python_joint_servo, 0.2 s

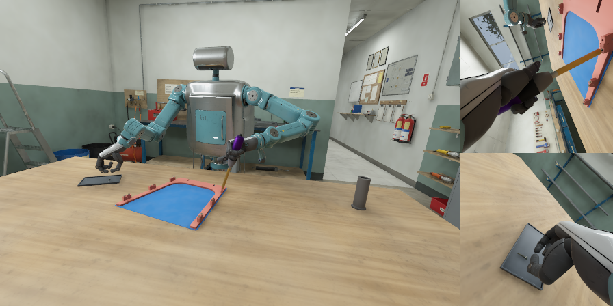R joints 48 9 -31 78 -9 -93 74, 626 -213 32, 7 5 -100, 64 -77 1, 0, tips 18 37 106, 19 58 108, 7 43 74. L joints 12 70 -22 114 19 -1 -19, 557 319 157, 91 10 -40, -21 94 -25, 0, tips 65 -96 79, 21 -30 76, 5 -27 63. Torso joints 250. Base. Camera 1187 598 353, -89 -40 -24, -42 91 4
right.servo_j([0.844, 0.162, -0.547, 1.361, -0.162, -1.626, 1.297])
right.gripper.move(0.000)
right.move_thumb(0.018, 0.037, 0.106)
right.move_index(0.019, 0.058, 0.108)
right.move_middle(0.007, 0.043, 0.074)
left.servo_j([0.211, 1.218, -0.380, 1.995, 0.337, -0.026, -0.338])
left.gripper.move(0.000)
left.move_thumb(0.065, -0.096, 0.079)
left.move_index(0.021, -0.030, 0.076)
left.move_middle(0.005, -0.027, 0.063)
torso.move(0.250)
base.move(0.000, 0.000, 0.000)

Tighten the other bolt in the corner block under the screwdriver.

right.move_thumb(0.017, 0.036, 0.106)
right.move_index(0.018, 0.058, 0.107)
right.move_middle(0.006, 0.043, 0.075)
left.servo_j([0.210, 1.211, -0.380, 1.994, 0.333, -0.029, -0.343])
left.move_thumb(0.065, -0.095, 0.080)
left.move_index(0.022, -0.030, 0.067)
left.move_middle(0.006, -0.032, 0.057)
